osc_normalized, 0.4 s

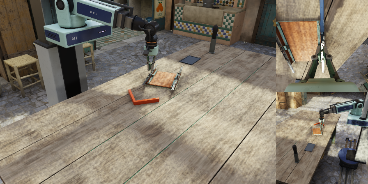R 512 184 78, 1 -1 -100, -90 -43 0, 6. Base. Camera 1292 -750 610, -60 63 -50, 73 68 0

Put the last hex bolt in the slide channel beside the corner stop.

[-0.002, -0.001, -0.062, -0.004, 0.004, -0.013, 0.87, 0.000, 0.000, 0.000]
